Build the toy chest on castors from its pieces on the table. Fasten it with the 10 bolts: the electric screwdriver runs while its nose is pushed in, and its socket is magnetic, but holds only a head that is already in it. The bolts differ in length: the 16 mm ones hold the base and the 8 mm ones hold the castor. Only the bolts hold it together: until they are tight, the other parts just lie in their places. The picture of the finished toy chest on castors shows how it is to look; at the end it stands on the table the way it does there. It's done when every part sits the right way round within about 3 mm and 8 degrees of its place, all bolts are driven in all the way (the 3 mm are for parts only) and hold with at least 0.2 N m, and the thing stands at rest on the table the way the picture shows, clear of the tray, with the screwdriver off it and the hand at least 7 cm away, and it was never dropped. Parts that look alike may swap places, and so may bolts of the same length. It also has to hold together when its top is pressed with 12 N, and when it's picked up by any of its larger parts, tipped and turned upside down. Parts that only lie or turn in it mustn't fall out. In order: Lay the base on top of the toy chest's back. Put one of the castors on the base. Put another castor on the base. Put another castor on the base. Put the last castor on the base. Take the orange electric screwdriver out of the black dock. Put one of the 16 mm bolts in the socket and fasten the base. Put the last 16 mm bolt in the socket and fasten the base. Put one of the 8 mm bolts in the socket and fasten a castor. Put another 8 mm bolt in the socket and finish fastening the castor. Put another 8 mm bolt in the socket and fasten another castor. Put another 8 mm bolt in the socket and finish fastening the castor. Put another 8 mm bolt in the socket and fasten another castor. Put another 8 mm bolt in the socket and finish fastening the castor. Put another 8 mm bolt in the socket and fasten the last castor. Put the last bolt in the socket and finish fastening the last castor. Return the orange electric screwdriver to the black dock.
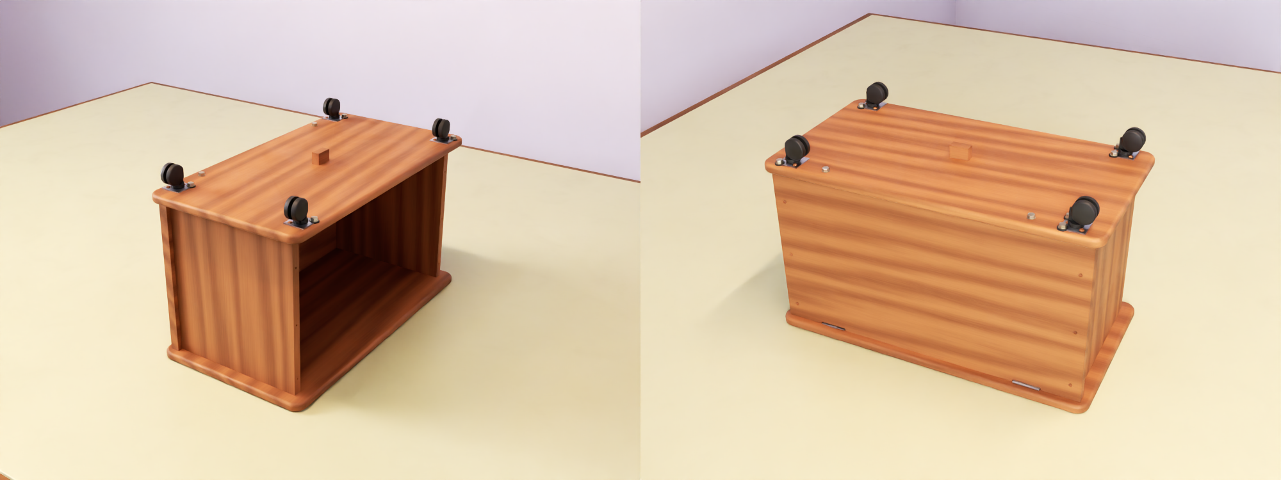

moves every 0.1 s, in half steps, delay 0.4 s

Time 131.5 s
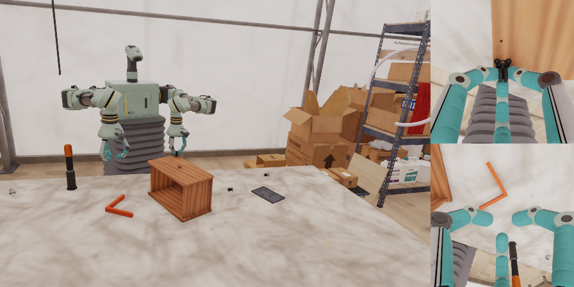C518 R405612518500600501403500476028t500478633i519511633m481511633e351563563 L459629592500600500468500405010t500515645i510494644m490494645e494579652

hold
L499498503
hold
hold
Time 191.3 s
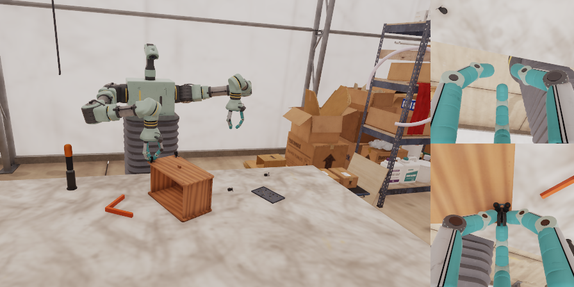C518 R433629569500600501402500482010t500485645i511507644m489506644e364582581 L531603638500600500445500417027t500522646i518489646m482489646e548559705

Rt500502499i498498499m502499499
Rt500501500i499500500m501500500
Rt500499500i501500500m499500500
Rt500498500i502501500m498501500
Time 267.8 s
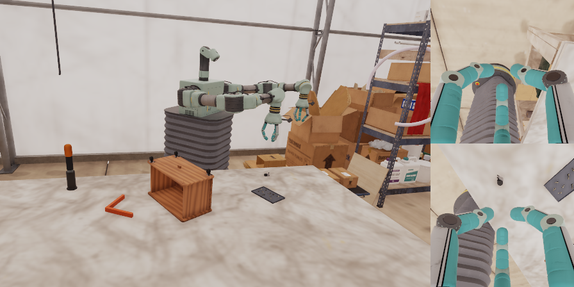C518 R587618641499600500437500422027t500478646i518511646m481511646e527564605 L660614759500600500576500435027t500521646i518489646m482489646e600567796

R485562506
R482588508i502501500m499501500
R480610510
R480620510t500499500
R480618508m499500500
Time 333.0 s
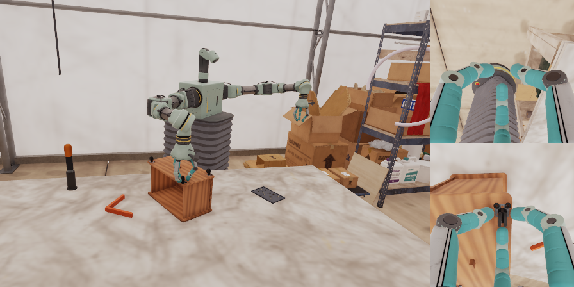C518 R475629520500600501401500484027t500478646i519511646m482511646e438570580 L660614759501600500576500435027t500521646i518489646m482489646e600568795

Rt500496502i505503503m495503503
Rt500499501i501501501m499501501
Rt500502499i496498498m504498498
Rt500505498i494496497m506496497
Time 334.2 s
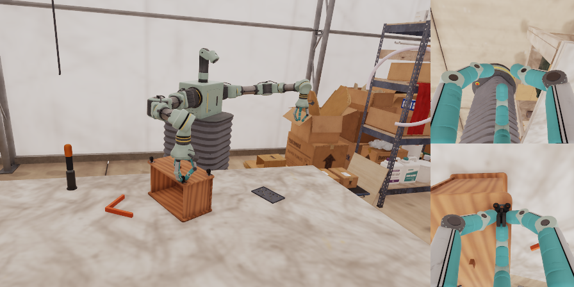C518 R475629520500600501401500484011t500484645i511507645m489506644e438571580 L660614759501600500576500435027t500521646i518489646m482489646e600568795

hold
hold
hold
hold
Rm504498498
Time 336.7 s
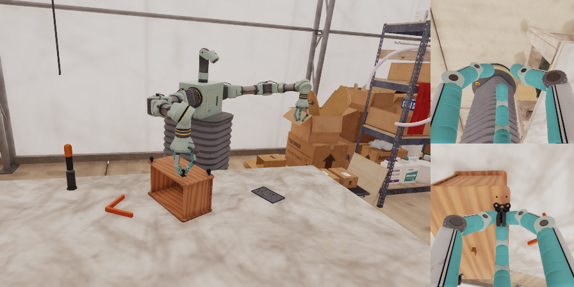C518 R475622520500600501402500482008t500486645i510506644m491505644e438569580 L660614759501600500576500435027t500521646i518489646m482489646e600568795

hold
Rm503498498
R499496503
hold
R499500503500498500500
R499506503
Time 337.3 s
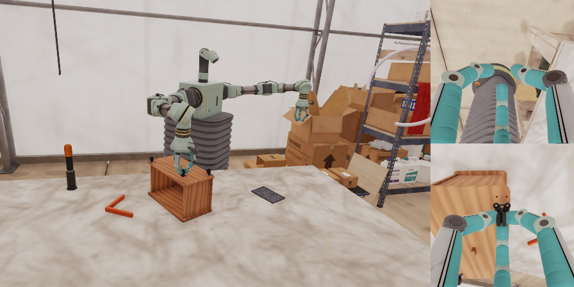C518 R475622520500600501402500482008t500486645i510506644m491505644e438569580 L660614759501600500576500435027t500521646i518489646m482489646e600568795

R499514503500496500500
R501522502500494500500
R501526502499494498500
R501524502
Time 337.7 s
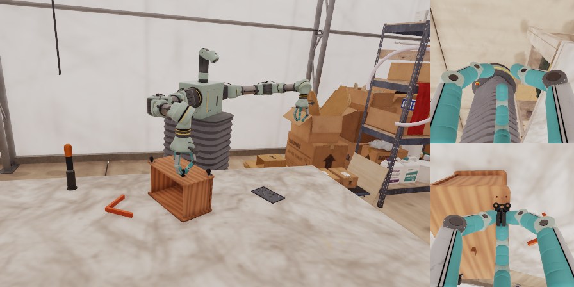C518 R475622520500600501402500482008t500486645i510506644m491505644e438569580 L660614759501600500576500435027t500521646i518489646m482489646e600568795

R499520503499496498500
R499514503
R499508503m503499499
R499504503t500504499
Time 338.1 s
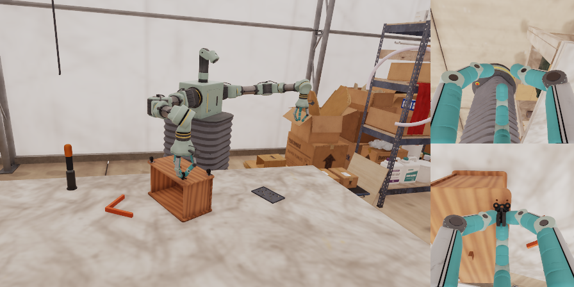C518 R475626520500600501402500479008t500486645i510506644m491505644e438570580 L660614759501600500576500435027t500521646i518489646m482489646e600568795

hold
R499500503
R499500503i497497498m503498498
R499500503t500503498
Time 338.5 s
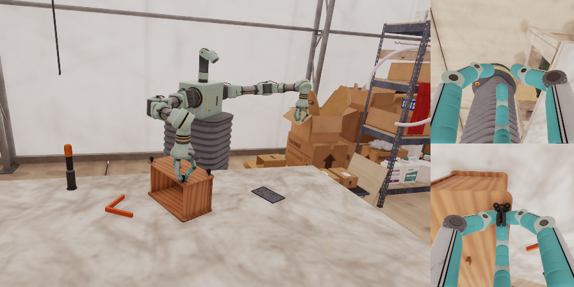C518 R475629520501600501402501478008t500486645i510506644m491505644e438571580 L660614759501600500576500435027t500521646i518489646m482489646e600568795

R499500503
hold
hold
Ri496498499
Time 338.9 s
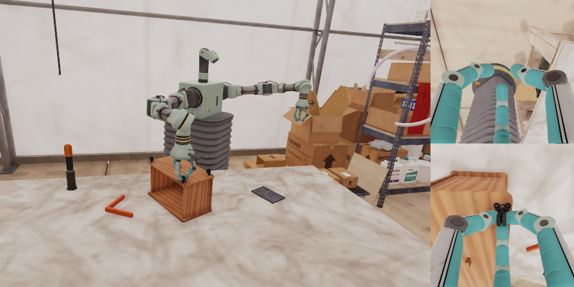C518 R475629520501600501402501478007t500486645i510506644m491505644e438571580 L660614759501600500576500435027t500521646i518489646m482489646e600568795

R499498503
hold
Rm503499499
hold
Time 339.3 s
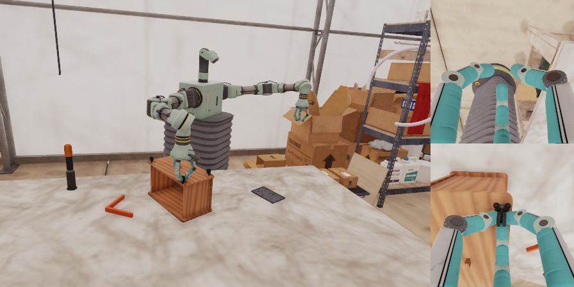C518 R475629520501600501402501478005t500487644i509505644m492504644e438571580 L660614759501600500576500435027t500521646i518489646m482489646e600568795

Rt500502500e506514498
hold
Rt500502500m503498499
Rt500501500i499499500m500499500
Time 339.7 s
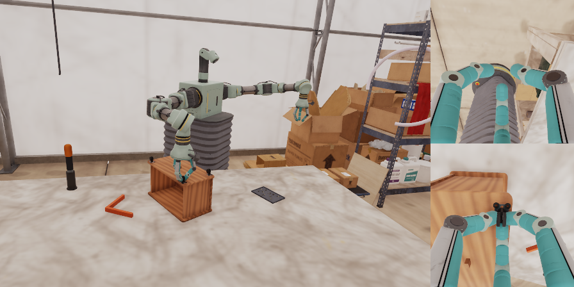C518 R475630520501600500402501478004t500488644i508505644m493504644e438571580 L660614759501600500576500435027t500521646i518489646m482489646e600568795

Rt500499500i501500500m498501500
Ri503501501m497502501
Rt500497500i504502501m496503501
hold
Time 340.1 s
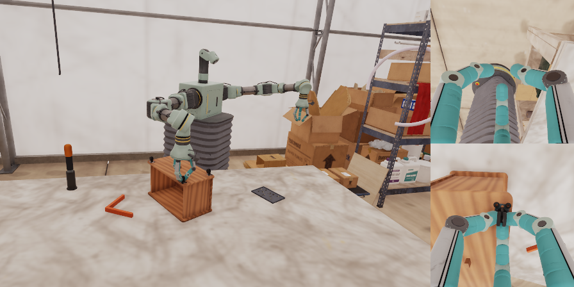C518 R475630520501600501402501478003t500488645i507505644m494504644e437573580 L660614759501600500576499435027t500521646i518489646m482489646e600569795

Rm497502501
Rt500496501i505502501m495503501
Rt500496501i505502501m495503501
Rt500496501i505502501m495502501
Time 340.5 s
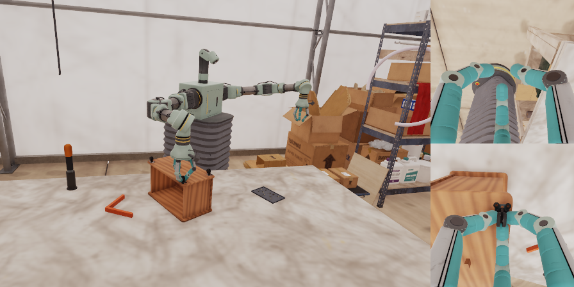C518 R475630520501600501402501478009t500486645i510507645m490506644e438573580 L660614759501600500576500435027t500521646i518489646m482489646e600569795

hold
Rt500497501i503502501m497502501
R499490503i502501500
R499482503i502501500
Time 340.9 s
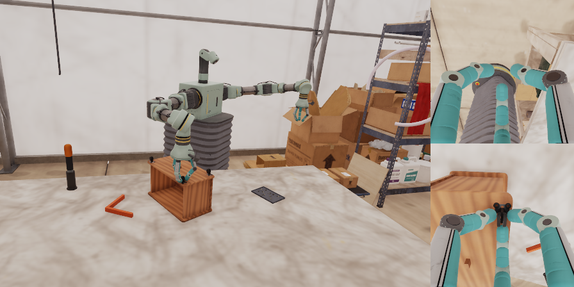C518 R475630520501600500402501478019t500482646i515509646m485509646e438573580 L660614759501600500576500435027t500521646i518489646m482489646e600569795

R499468503
R500458504m499500500
R498456505
R498460505
hold
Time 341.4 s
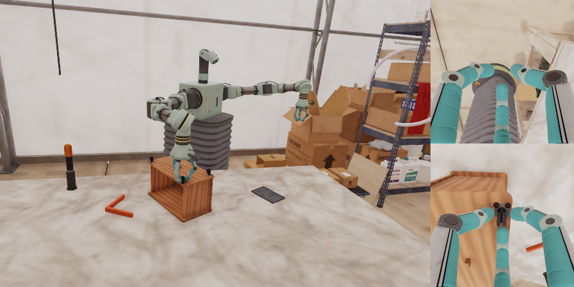C518 R475629520501600500402501478026t500479647i518511647m482511647e438573580 L660614759501600500576500435027t500521646i518489646m482489646e600569795

R499484503
hold
hold
hold
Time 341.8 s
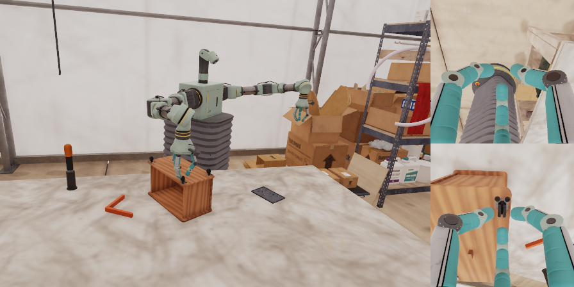C518 R475623520501600500402501478027t500478647i519511647m481511647e438571580 L660614759501600500576500435027t500521646i518489646m482489646e600569795

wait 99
R499490503 L499492503
R499476503e507478497 L499478503
R499456503e507458497 L499458503
R499438503e506438498 L498440501e502442495
R497430503e506430498 L497432503e502432495
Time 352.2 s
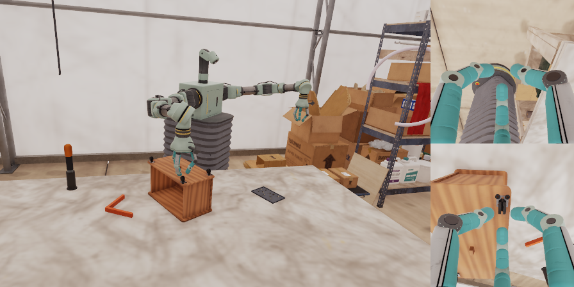C518 R475622520501600501402501478027t500478647i519511647m481511647e438570580 L660614759501600500576500435027t500521646i518489646m482489646e600569795

R497434503e506434498 L497434503
R499446503 L497446503
R499466503
hold
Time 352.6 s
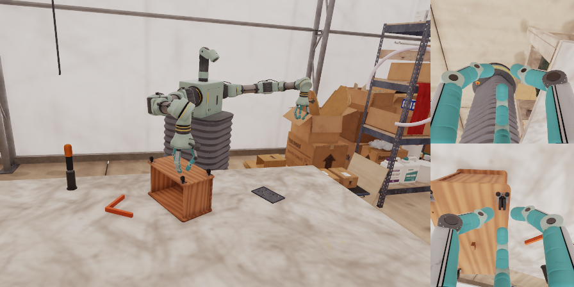C518 R475617520501600501402501478027t500478647i519511647m481511647e438566580 L660610759500600500576500435027t500521646i518489646m482489646e600564795

hold
hold
L499496503
hold
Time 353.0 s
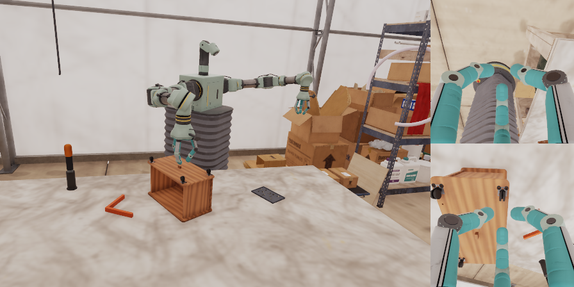C518 R475609520501600500402501478027t500478647i519511647m481511647e438558580 L659601759501600500576499435027t500521646i518489646m482489646e600556795

hold
hold
hold
B500499496
B498497485
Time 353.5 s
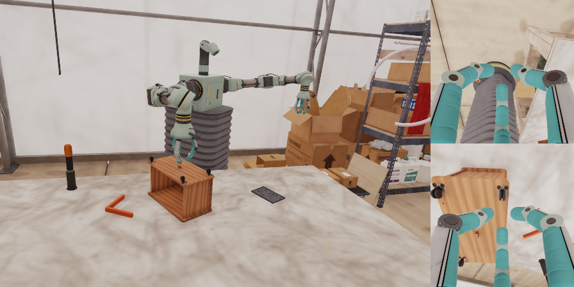C518 R475608520501600501402501478027t500478647i519511647m481511647e438558580 L660600759501600500576500435027t500521646i518489646m482489646e600555795

B496494470
B495491455
B494489442
B492487432
R497498499500500500500 B490485425
B490484421
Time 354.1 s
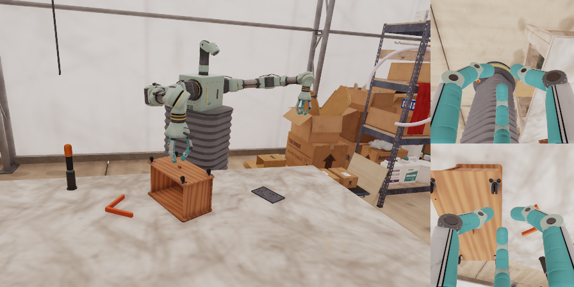C518 R467608520500600500402500482027t500478647i519511647m481511647e432558581 L661601752500600500574500433027t500521646i518489646m482489646e601555790

B490485420
R500496504 B491486424
B491487431
B493488440
